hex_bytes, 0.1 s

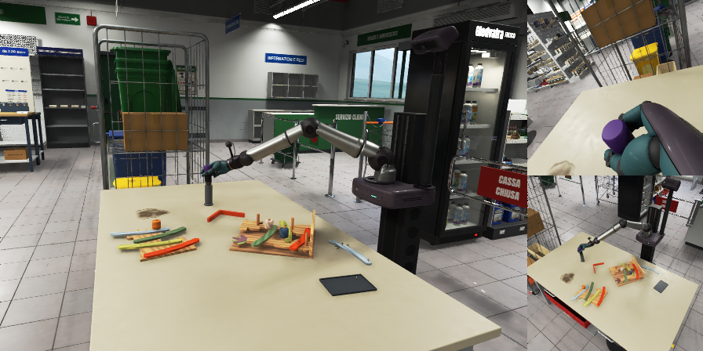R -291 406 1812, -80 49 -34, -38 3 93, 5, tips 15 37 123, 23 57 124, 6 58 125, -10 42 57, -21 40 52. Base. Camera 573, 1 22 98, 100 -3 0

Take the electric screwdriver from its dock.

8188047F6800800800FFF800800800800800800800800800800800800800800800800800800
